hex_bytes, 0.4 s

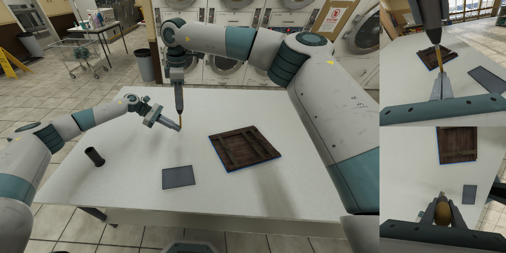R -45 350 501, 0 100 -1, 5 -1 -100, 35. L -58 504 503, 86 46 -20, -23 0 -97, 1. Base. Camera 620, 0 70 72, 100 0 0

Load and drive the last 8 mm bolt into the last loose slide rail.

7FE7FF7FA800800800CD97FB7FA80680E7F0814DF4800800800
